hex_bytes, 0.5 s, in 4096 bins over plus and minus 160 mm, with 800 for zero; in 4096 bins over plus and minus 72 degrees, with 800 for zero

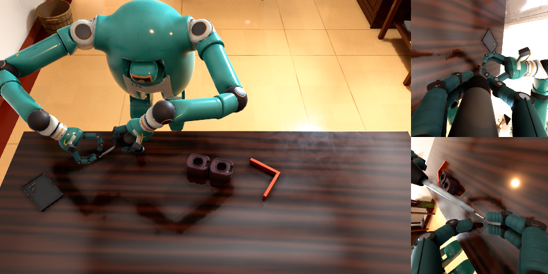R -386 1028 762, 70 71 -7, -63 57 -54, 20, tips 0 -19 129, 12 18 131, -12 18 131. L -284 936 743, -69 72 6, -71 -70 8, 24, tips 0 20 145, 12 -19 147, -12 -22 147. Base. Camera 1935, 1 77 64, 100 -1 0

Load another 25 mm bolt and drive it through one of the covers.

7FF8007A3800800800D6B80080080080080080080080080071A6886788ED8077A8EEF800800800800800800800800800800800800
